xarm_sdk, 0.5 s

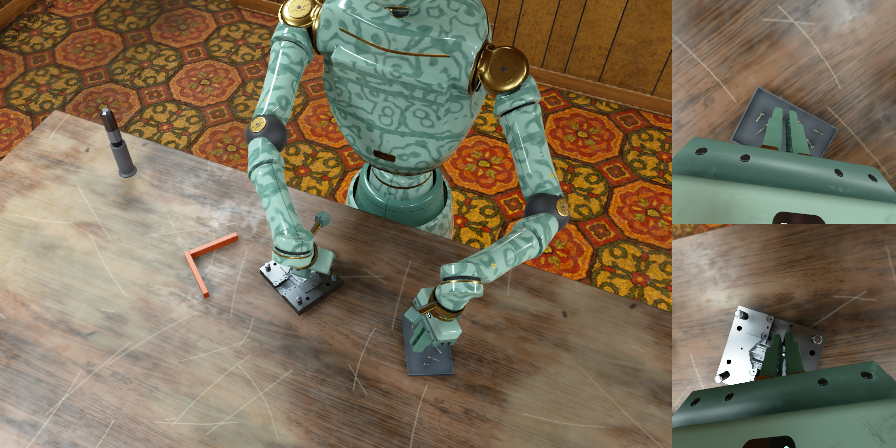R 521 -19 55, -47 -2 -88, -6 100 1, 6. L 613 257 41, 24 -26 -94, -75 -67 -1, 7. Base. Camera 1304 407 1279, -57 -27 -77, -41 91 -2
right.set_servo_cartesian([521.4, -19.5, 54.7, 179.4, -28.3, -176.2])
right.set_gripper_position(47)
left.set_servo_cartesian([613.4, 257.2, 40.5, -179.7, -20.4, -48.3])
left.set_gripper_position(57)
base.move(0.0, 0.0, 0.0)

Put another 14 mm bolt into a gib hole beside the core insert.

right.set_servo_cartesian([521.7, -20.2, 46.1, 179.4, -28.3, -176.2])
right.set_gripper_position(0)
left.set_servo_cartesian([612.2, 257.4, 22.7, -180.1, -19.8, -48.2])
left.set_gripper_position(67)
base.move(-0.1, -0.2, 0.0)
